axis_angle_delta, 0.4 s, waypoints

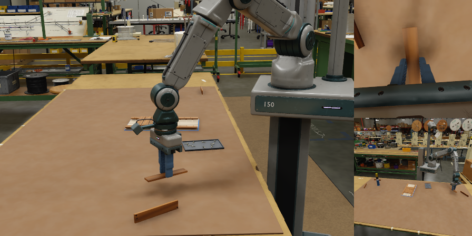R 489 -331 59, 1 -1 -100, -68 -73 0, 24. Base. Camera 1535 27 547, -92 -28 -28, -29 96 -2

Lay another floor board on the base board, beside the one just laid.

position: -15.7 -3.5 0.7; rotation: -0.05 0.07 1.00 12.4; gripper: 2.0
base: 0.0 0.0 0.0
